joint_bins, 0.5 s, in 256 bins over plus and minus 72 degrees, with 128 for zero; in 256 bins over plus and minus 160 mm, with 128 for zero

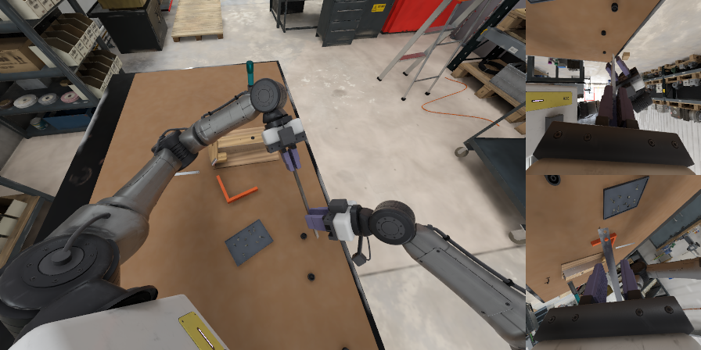R joints 80 33 -92 112 114 -47 -15, 404 25 197, -30 70 -65, -91 -1 41, 24. L joints 54 40 -37 108 113 -93 -61, 451 144 289, -30 -71 -64, 85 -50 16, 7. Torso joints 294. Base. Head 40 60. Camera 211 43 667, 38 32 -87, 64 -77 0

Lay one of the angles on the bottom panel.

128 129 128 128 128 128 129 54 128 128 128 128 128 128 128 0 128 128 128 128 128 128
